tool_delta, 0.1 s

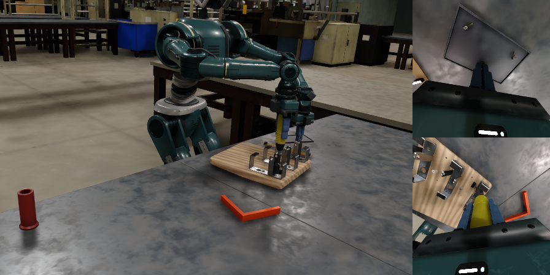R 274 405 1252, 2 100 -2, 24 -2 -97, 33. L 460 578 1724, 0 100 0, 85 0 53, 3. Base. Camera 1353, 2 33 94, 100 -5 0

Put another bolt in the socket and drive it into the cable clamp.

R500500499500500500467 L500500500500500500497 B500500500
